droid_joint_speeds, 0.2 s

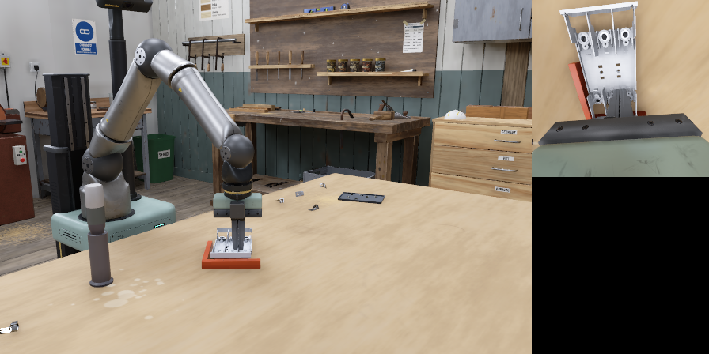R joints -8 33 -8 99 6 48 47, 570 18 32, -1 0 -100, 76 65 0, 1. Torso joints 380. Base. Camera 1296 -757 430, -62 75 -22, 77 64 0

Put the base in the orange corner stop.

[0.04, 0.00, 0.00, 0.02, 0.00, -0.02, -0.04, 1.00, 0.000, 0.000, 0.000, 0.00]
